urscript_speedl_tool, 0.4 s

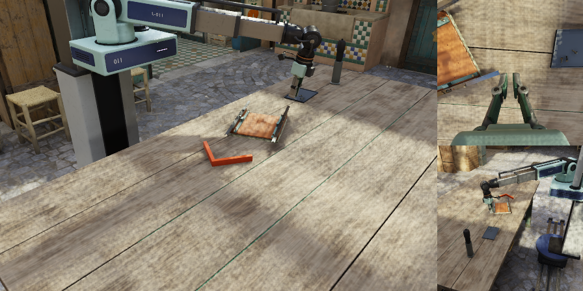R 297 526 1340, -15 98 11, 60 0 80, 11. Base. Camera 610, 0 50 87, 100 0 0

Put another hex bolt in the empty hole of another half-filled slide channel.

speedl(in_tool([0.025, 0.122, 0.004, 0.15, 0.11, -0.65]), a=5)
rq_move(227)
set_base([0.000, 0.000, 0.000])
